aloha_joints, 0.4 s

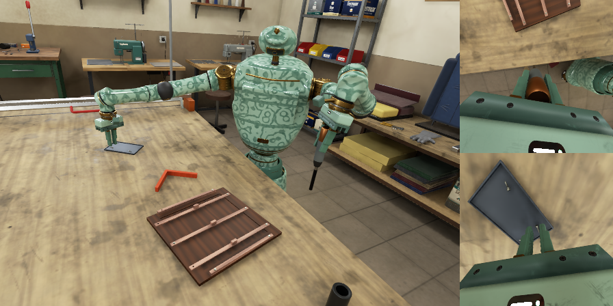R joints 69 62 -36 46 102 -115 124, 509 -652 34, 0 1 -100, 94 -34 -1, 14. L joints 106 28 -59 59 134 -138 15, 660 228 260, 8 -20 -98, -93 -37 0, 30. Torso joints 198. Base. Camera 1481 127 598, -87 -20 -45, -26 96 8
[1.858, 0.483, -1.023, 1.030, 2.341, -2.410, 0.266, 0.27, 1.209, 1.081, -0.630, 0.799, 1.779, -2.007, 2.158, 0.13, 0.198, 0.000, 0.000, 0.000]

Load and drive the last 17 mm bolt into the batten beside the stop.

[1.859, 0.483, -1.024, 1.030, 2.343, -2.412, 0.268, 0.00, 1.202, 1.081, -0.629, 0.804, 1.773, -1.997, 2.152, 0.13, 0.198, 0.000, 0.000, 0.000]
